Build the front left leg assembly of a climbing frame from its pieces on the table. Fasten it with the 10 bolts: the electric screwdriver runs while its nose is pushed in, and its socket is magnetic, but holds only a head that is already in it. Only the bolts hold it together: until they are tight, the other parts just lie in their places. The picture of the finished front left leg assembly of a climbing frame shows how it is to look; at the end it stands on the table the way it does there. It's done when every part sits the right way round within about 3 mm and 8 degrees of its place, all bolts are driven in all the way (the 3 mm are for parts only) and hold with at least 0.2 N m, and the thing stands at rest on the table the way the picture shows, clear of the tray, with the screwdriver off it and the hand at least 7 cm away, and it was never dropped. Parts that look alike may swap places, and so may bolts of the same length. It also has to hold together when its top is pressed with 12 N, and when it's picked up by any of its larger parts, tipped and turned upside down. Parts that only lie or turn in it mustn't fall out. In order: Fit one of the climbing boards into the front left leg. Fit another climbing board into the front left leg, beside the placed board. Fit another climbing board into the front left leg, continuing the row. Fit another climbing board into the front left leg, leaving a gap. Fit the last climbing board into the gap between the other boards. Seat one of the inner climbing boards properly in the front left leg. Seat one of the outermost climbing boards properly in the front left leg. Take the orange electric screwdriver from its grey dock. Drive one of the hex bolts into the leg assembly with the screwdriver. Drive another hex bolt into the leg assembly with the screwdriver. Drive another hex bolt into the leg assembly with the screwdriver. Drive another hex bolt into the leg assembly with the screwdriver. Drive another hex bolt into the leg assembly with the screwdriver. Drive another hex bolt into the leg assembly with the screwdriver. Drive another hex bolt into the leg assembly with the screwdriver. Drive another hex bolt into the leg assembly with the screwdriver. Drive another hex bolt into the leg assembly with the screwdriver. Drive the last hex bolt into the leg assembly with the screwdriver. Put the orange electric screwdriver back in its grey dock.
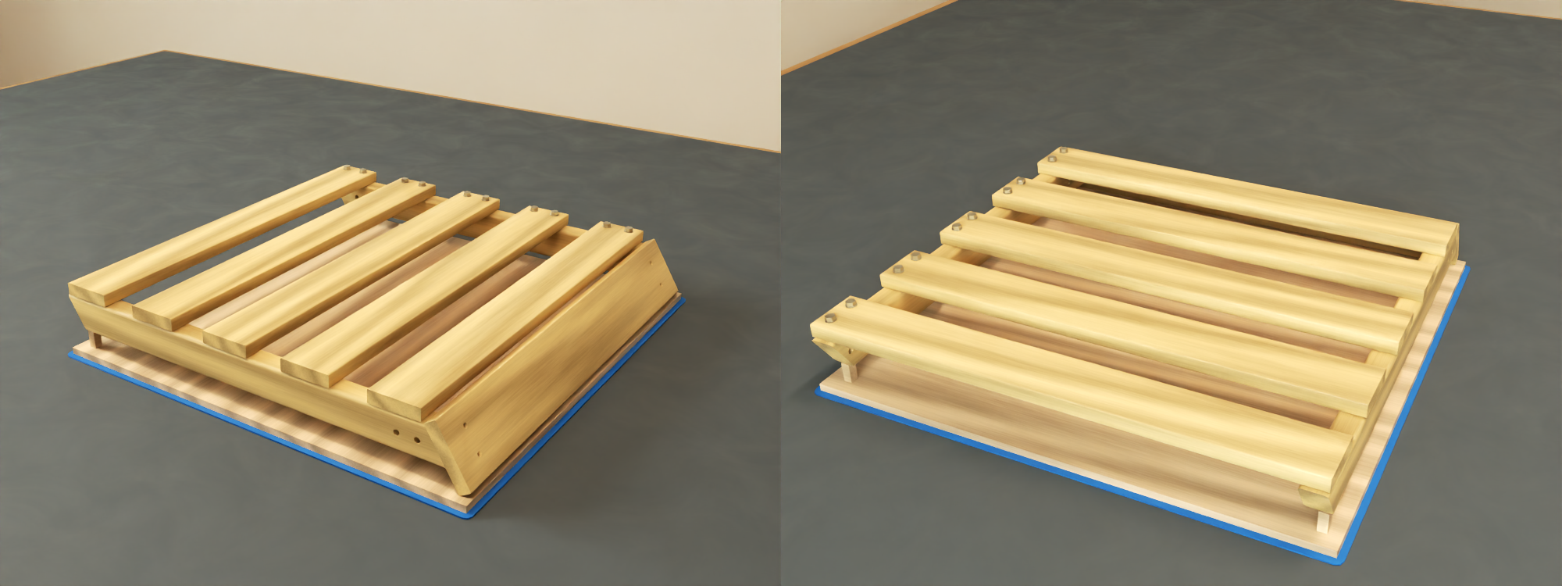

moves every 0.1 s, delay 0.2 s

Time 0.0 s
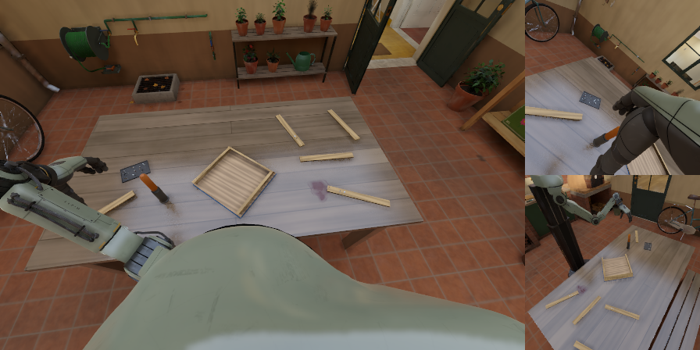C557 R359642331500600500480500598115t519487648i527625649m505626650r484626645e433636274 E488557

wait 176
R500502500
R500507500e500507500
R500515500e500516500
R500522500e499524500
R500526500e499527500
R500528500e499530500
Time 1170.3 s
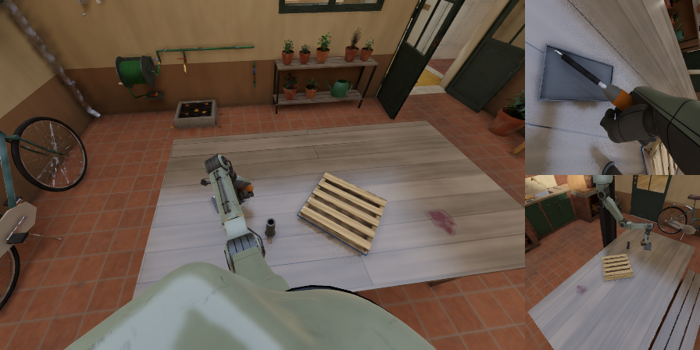C550 R482699371531576443534548581000t544576623i527549577m507548577r487545571e489647298 E550550

R526490510502495495500
R534486513503493492500
R539483515504492490500
R542481516505492490500
R543480515504492490500m501506495
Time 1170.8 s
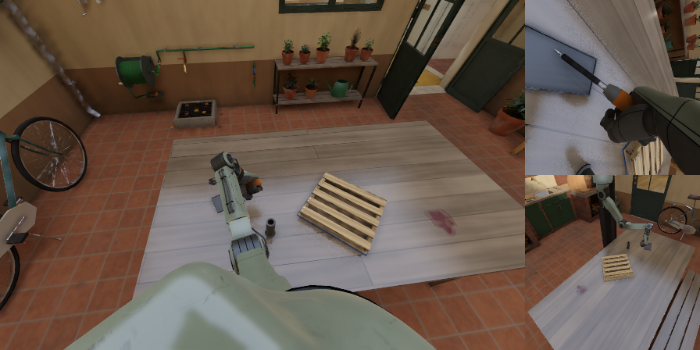C550 R498693377546573450530540587000t544576623i527549577m507548577r487545571e493648297 E550550

R543481515504491490500i501507492
R543482516504491489500
R543482516504491489500r500501498
R543480516505491489500m500507496
R543479515505490489500
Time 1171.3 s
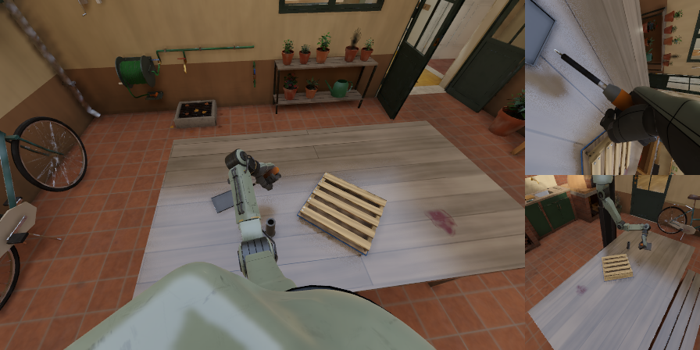C550 R523682387567565463523529593000t544576623i527549577m508548577r487545571e499650296 E550550

R543480515505490489500i501507493
R543481515504491489500m499507496
R542481517504490489500
R542481517505490489500
R542482516505490489500
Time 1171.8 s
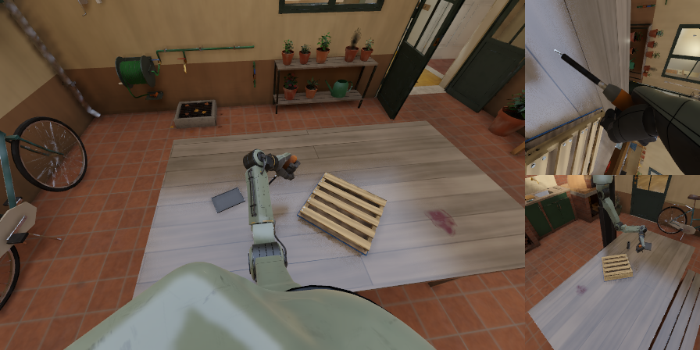C550 R545672396582553479513520597000t544576623i527549577m507548577r487545571e505652294 E550550

R542483515505489488500
R543484515505489488500
R544484516505489488500
R543484517505489488500
R543484517505489488500
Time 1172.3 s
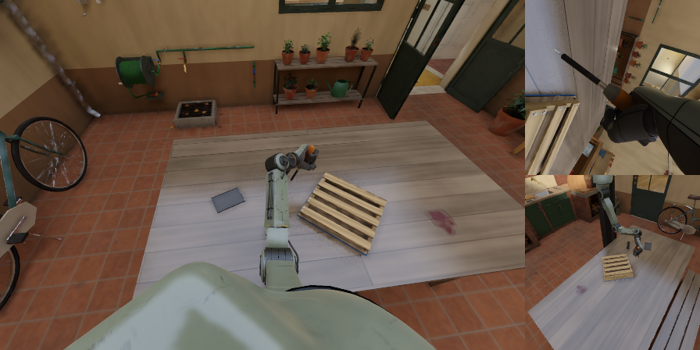C550 R569662406594534499498511599000t544576623i527549577m507548577r487545571e513654292 E550550

R544484517505488488500
R542487516505489488500
R539491514505490489500
R529496511504491492500
R519502507502494495500
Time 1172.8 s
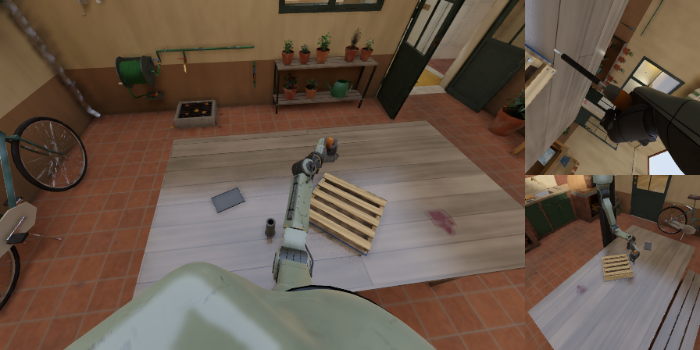C550 R592653416598510519481506598000t544576623i527549577m507548577r487545571e523653291 E550550

R509506504501497498500
R503507502501498500500
R500506500m500507495r500502498
hold
R500501500i500507493
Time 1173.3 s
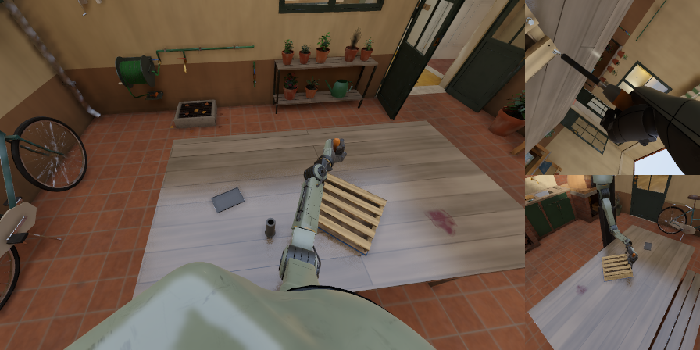C550 R600655419596503526474505596000t544576623i527549577m507548577r487545571e528653291 E550550

hold
hold
hold
hold
hold
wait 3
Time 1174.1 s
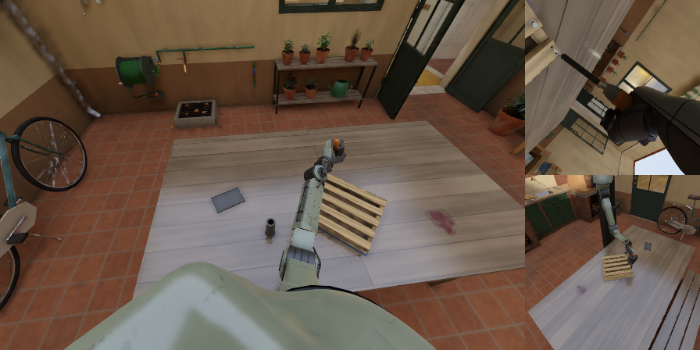C550 R600655419596503526474505596000t544576623i527549577m507548577r487545571e528653291 E550550

hold
Rr500501497
Rm500507496
hold
hold
Ri501507493
hold
hold
Rr499502498
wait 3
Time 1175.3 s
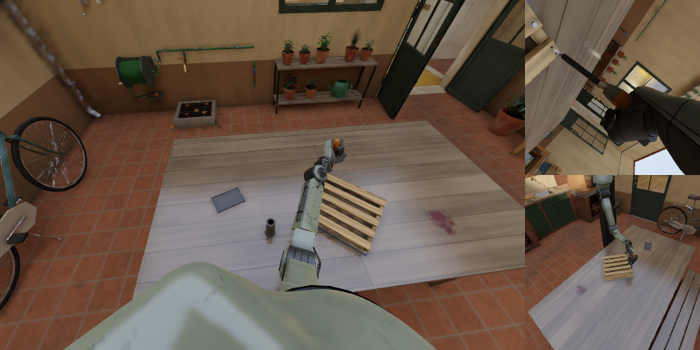C550 R600655419596503526474505596000t544576623i527549577m507548577r486545571e528653291 E550550

Ri501508494
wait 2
Rr500502497
R500500500
R500501500i501507493
R500501500r501501497
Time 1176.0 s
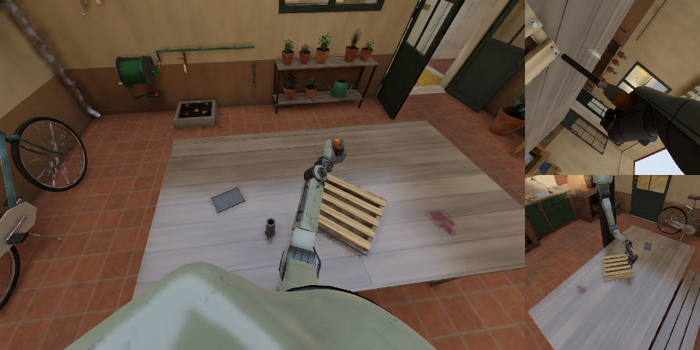C550 R600655419596503526474505596000t544576623i527550578m507549577r486545571e528653291 E550550

R500501500
R500501500
R500502500m500506495
hold
R500501500
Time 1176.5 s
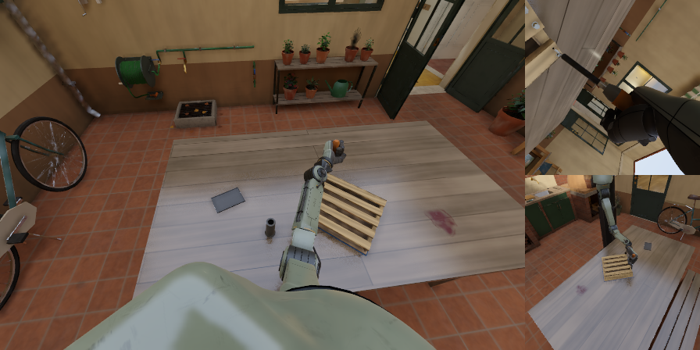C550 R600656419596503526473505596000t544576623i527549577m507548577r487545570e528653291 E550550

Rr499502498
R500501501
hold
R499501500499500501500
R499501499m500507496
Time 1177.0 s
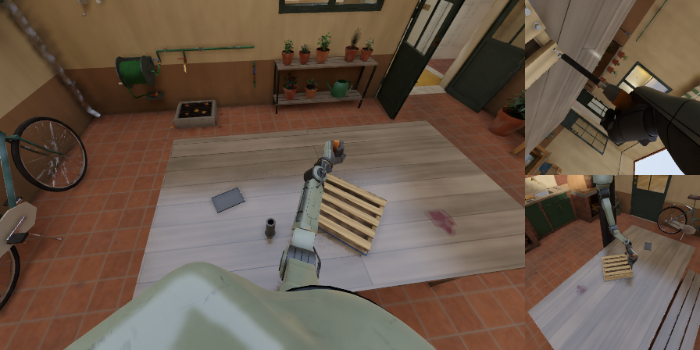C550 R600657420596503526473505596000t544576623i527549577m507548577r487545571e528652292 E550550

R500500498
R501500498i500507493
R502500499
R502499501
hold
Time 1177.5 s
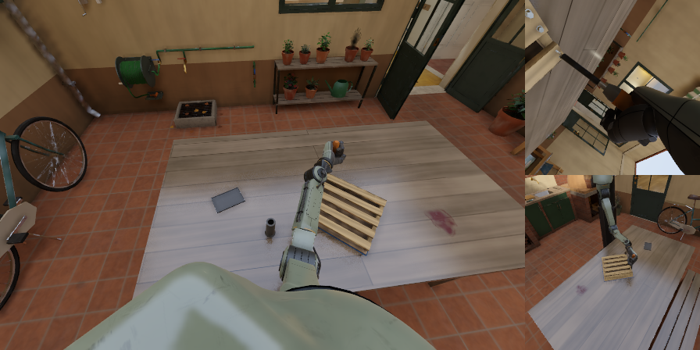C550 R600657419596503526474505596000t544576623i527549577m507548577r486545571e528653291 E550550

R500499502
R498499502
R497499501
R497499499
R498499498
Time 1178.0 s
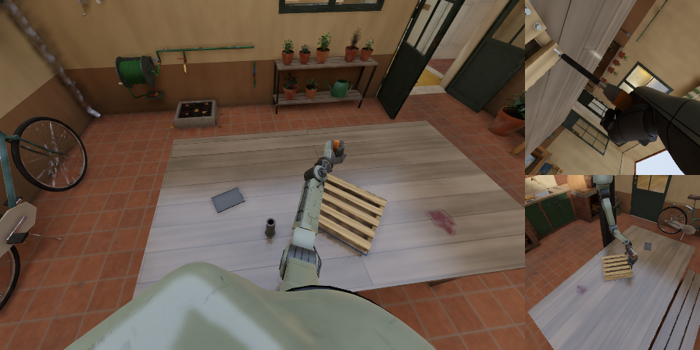C550 R600657420596503526474505596000t544576623i527549577m507548577r486545571e528652292 E550550

R501500497
R503500497i501507493
R504500499r500501498
R503500501
R500500502
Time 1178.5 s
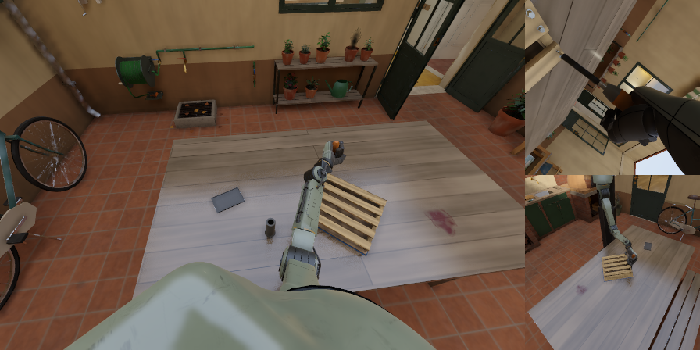C550 R600657419596503526473505596000t544576623i527549577m507548577r486545571e528653291 E550550

R497500501
Rr501502498
hold
hold
hold
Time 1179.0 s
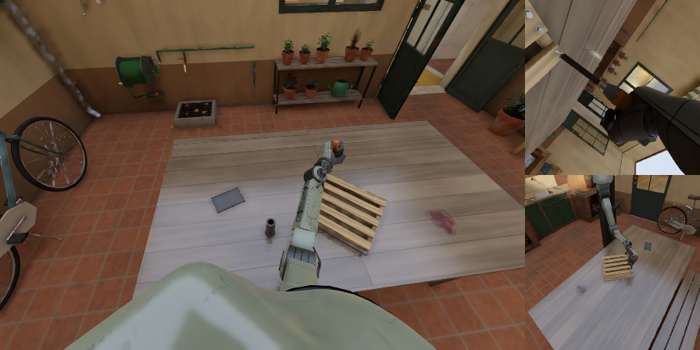C550 R600658419596503526473505596000t544576623i527549577m507548577r487545571e528652291 E550550

hold
Rr499501498
hold
hold
Rm499506495
hold
hold
hold
Rm500507496
hold
hold
Rr500501497
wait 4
R500501500r500502498
R500502499
R499502499
R499503500
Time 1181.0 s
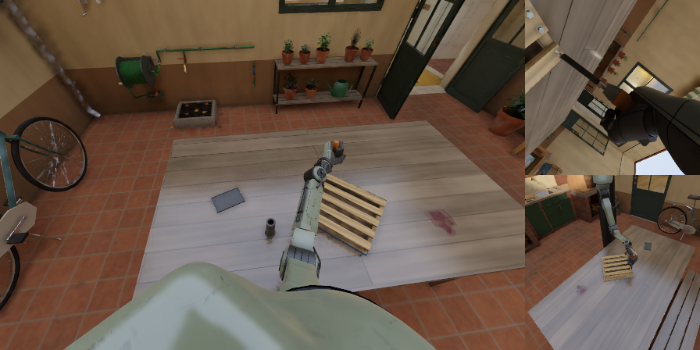C550 R600658419596503526473505596000t544576623i527549577m507548577r487545571e528652291 E550550

hold
R499501499m501507495
R500500499
hold
R501500500
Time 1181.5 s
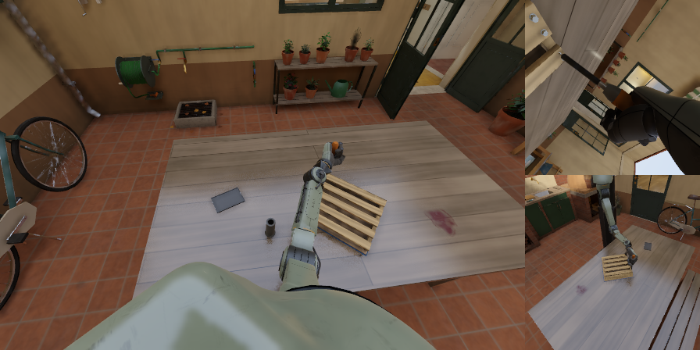C550 R600659419596503526474505596000t544576623i527549577m507548577r487545571e528653291 E550550

R501500501
hold
R500500500m499507496
hold
R500500499
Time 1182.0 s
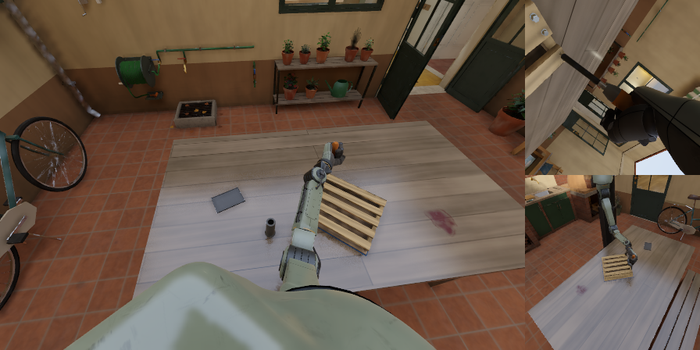C550 R600659419596503526474505596000t544576623i527549577m508548577r487545571e528652291 E550550

hold
R501501500
R501502500
R501503499
R501504499
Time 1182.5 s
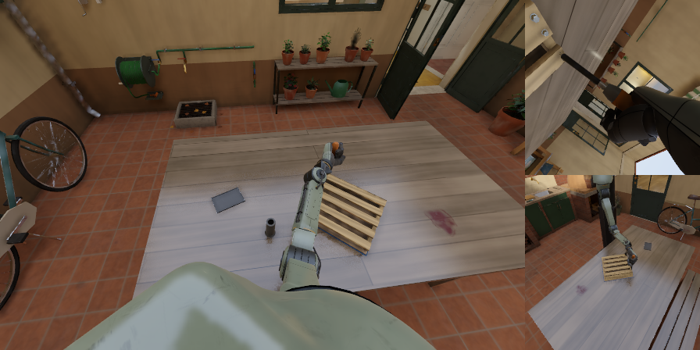C550 R600659419596504526474505596000t544576623i527549577m507548577r487545571e528652292 E550550

R501505500
R501505500
hold
Rr500501497
Rm501506495
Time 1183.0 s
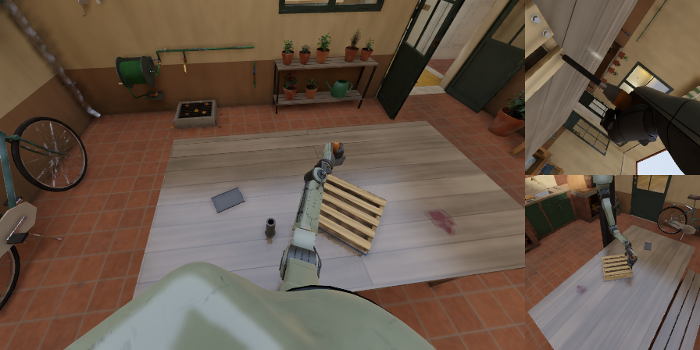C550 R601660420596505526473505596000t544576623i527549577m507548577r487545571e528652292 E550550

R500504499
hold
hold
R500504500
Rm500507496
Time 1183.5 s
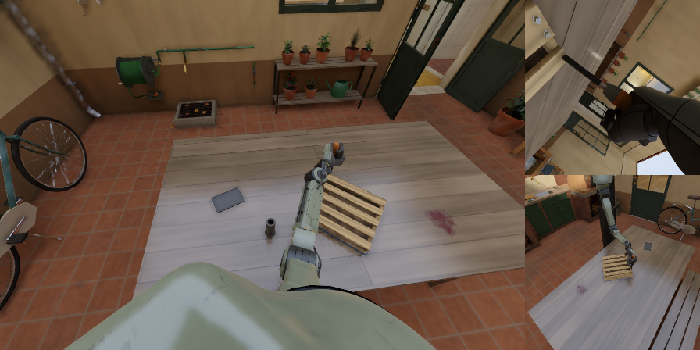C550 R601660420596505526473505596000t544576623i527549577m507548577r487545570e528652292 E550550

hold
hold
hold
Rr500502498
R499504499m499507496
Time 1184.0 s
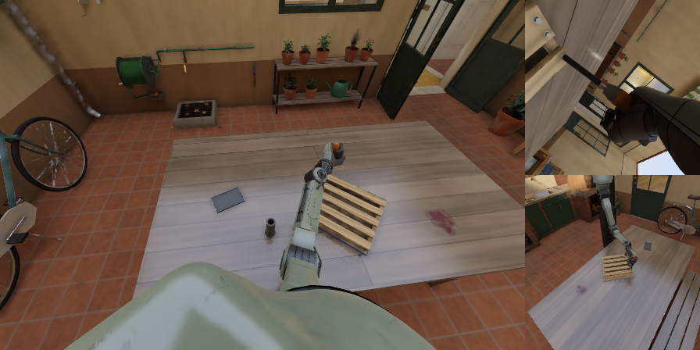C550 R601661420596505527473505596000t544576623i527549577m507548577r487545570e528652292 E550550

hold
hold
R500504499
hold
R500504499
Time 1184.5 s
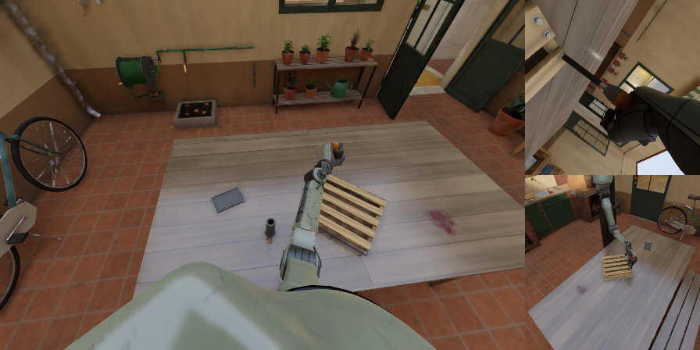C550 R601661420596505526473505596000t544576623i527549577m507548577r487545571e528652292 E550550

hold
hold
Rm501506496
R500504499
hold
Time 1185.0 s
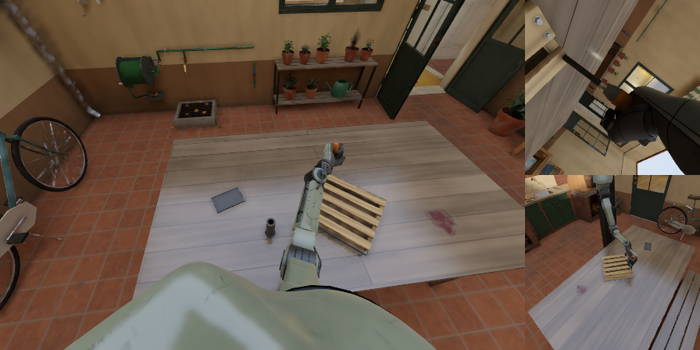C550 R601661420596505526473505596000t544576623i527549577m507548577r487545571e528652292 E550550

hold
hold
hold
hold
R500504499
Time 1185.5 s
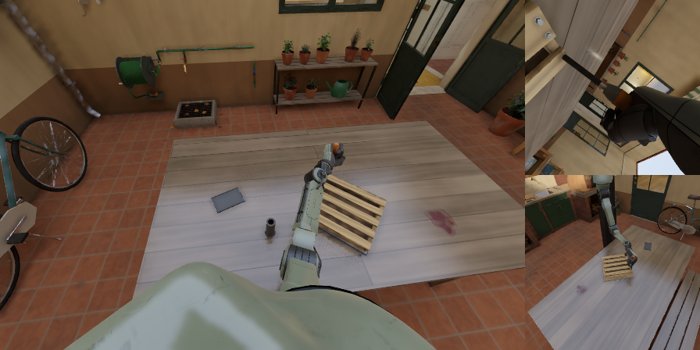C550 R601661420596505526473505596000t544576623i527549577m507548577r487545571e528652292 E550550

hold
Rm499506495
R499504500
R499504499
hold
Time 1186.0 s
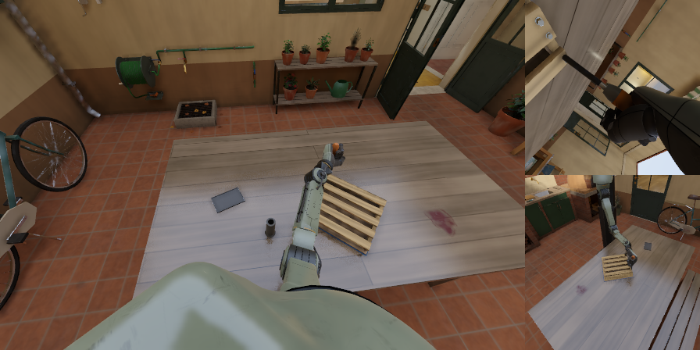C550 R601661420596505526473505596000t544576623i527549577m507548577r487545571e528652292 E550550

R500504499m500507496
Rr500501498
hold
hold
R499504500
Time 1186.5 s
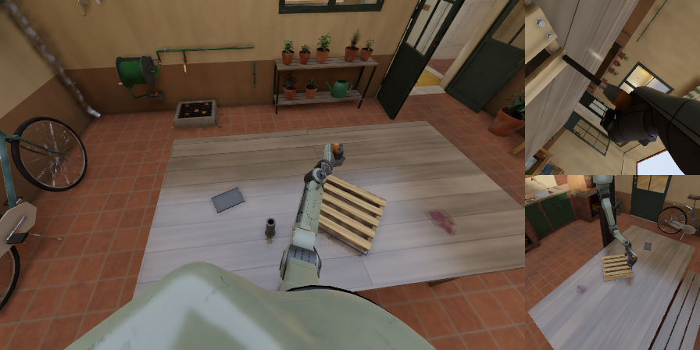C550 R601661420596505526473505596000t544576623i527549577m507548577r487545571e528652292 E550550

hold
hold
Rm501507496
hold
R500504499
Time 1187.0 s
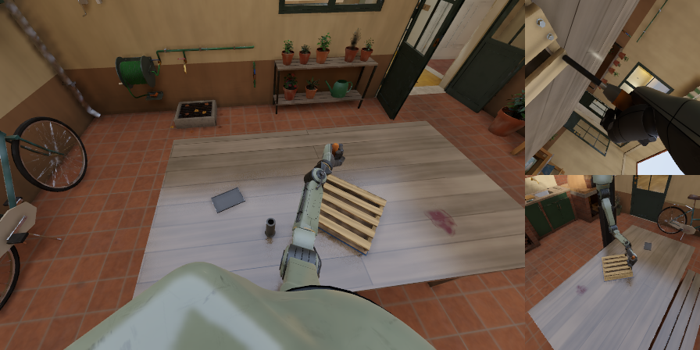C550 R601662420596505526473505596000t544576623i527549577m507548577r487545571e528652292 E550550

hold
hold
hold
hold
Rm500506495r500501497
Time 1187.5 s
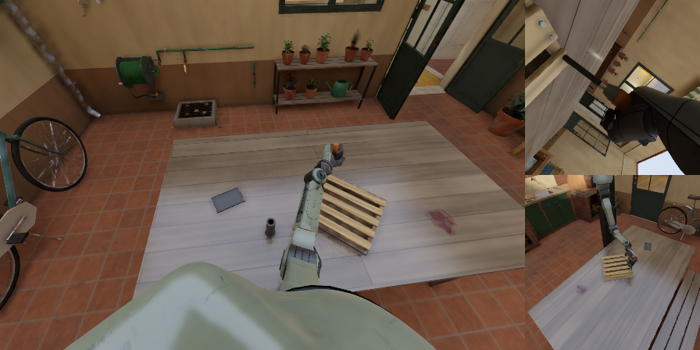C550 R601662420596505527473505596000t544576623i527549577m507548577r487545571e528652292 E550550

hold
hold
hold
Rm499507496
R499503499
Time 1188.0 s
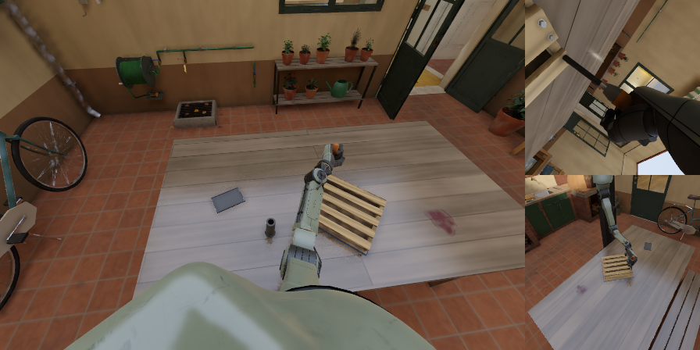C550 R601662420596505527473505596000t544576623i527549577m507548577r487545570e528652292 E550550

hold
Rr500502498
hold
hold
hold
Rm500507495
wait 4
Rm501507496
Ri501508494
hold
hold
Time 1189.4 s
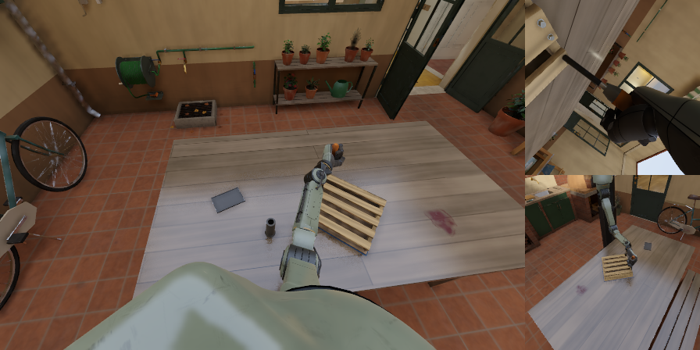C550 R601662420596505526473505596000t544576623i527549577m507548577r487545571e528652292 E550550

hold
hold
Rm500506495
Ri501507493
hold
hold
hold
Rm499507495
hold
Rr499502497
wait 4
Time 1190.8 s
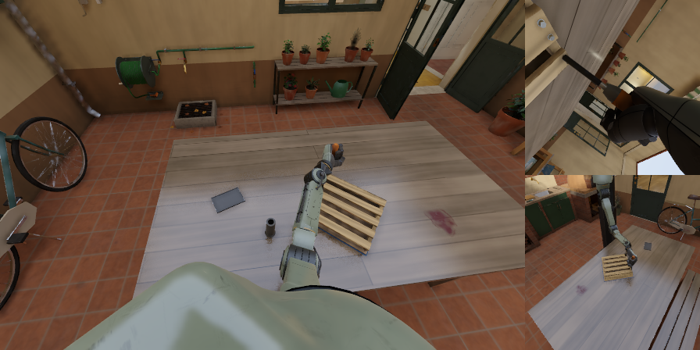C550 R601662420596505526473505596000t544576623i527549577m507548577r486545571e528652292 E550550

hold
Rm500507496r500501497
hold
hold
Rm501507495
Rr501502498
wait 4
R499500499
R498498499
R498498499m499507496
R497499499
Rr499501498
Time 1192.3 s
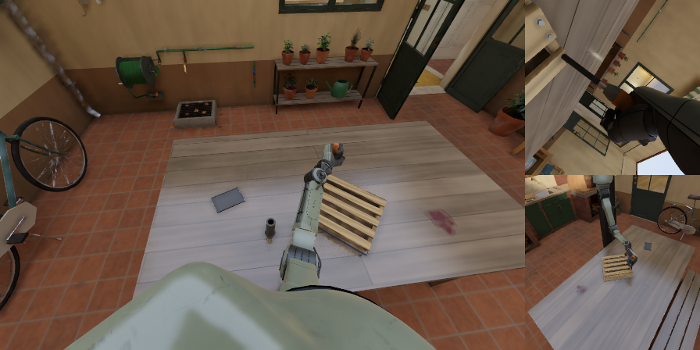C550 R600661419596504526473505596000t544576623i527549578m508548577r487545571e528653291 E550550

R499499500
R501501500
R501503500
R501505500
R501506500
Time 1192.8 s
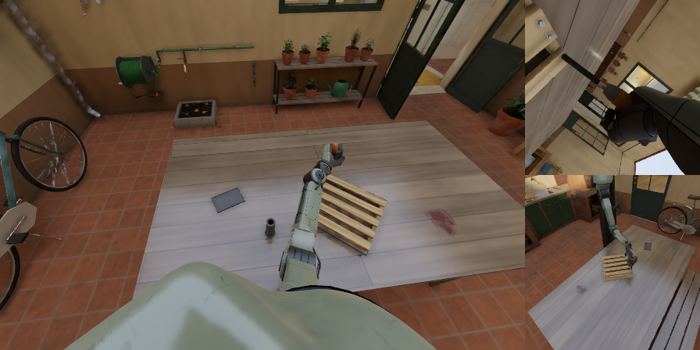C550 R600661419596503526474505596000t544576623i527549578m507548577r486545571e528653291 E550550

Rr500502497
Rm500506495
hold
hold
R500504500
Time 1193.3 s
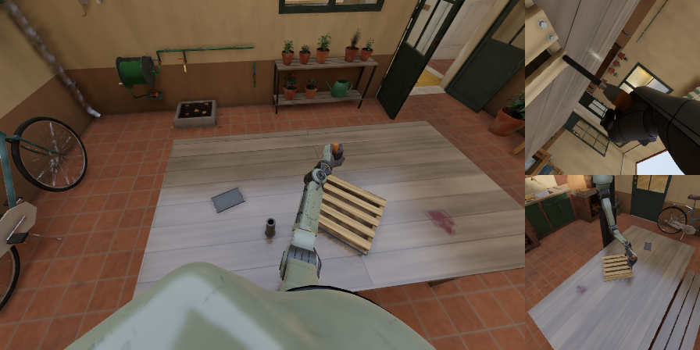C550 R601662420596504527473505596000t544576623i527549578m507548577r486545571e528652292 E550550

hold
R500503499i501507493
hold
hold
Rm501507495
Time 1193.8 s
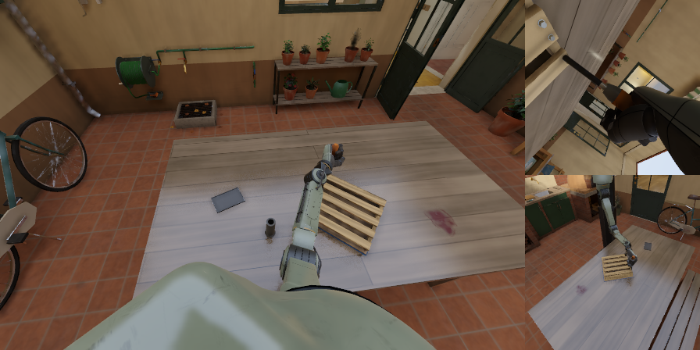C550 R601662420596505527473505596000t544576623i527549577m507548577r486545571e528652292 E550550

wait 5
Rm500507495r501502498
Ri500507493
hold
hold
Rm499507495
Rr499502498
hold
hold
hold
Rm500507496r500501497
hold
hold
Ri501507492
hold
R499502499m501507495
R499501499
R498499499
